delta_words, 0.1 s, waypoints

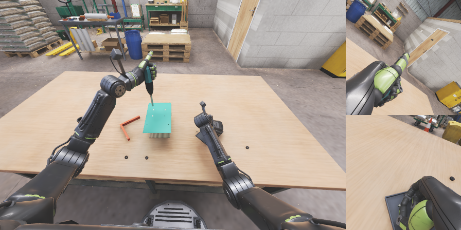R 242 609 450, -1 94 34, 100 0 2, 0, tips 18 38 105, 19 51 107, 7 44 65, -10 41 58, -21 40 53. L -47 252 513, 95 12 27, 28 -2 -96, 0, tips 65 -96 80, 23 -35 66, 5 -34 70, -11 -34 72, -28 -40 76. Base. Head 2 47. Camera 1367, 0 73 68, 100 0 0

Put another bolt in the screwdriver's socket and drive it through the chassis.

R right 1 up 5 tipaway 0t500502499i500499499m500500501r500501500l501499500 L right 1 up 1 tipleft 1t500500500i500499495m500498494r500498496l500500498 B500500500
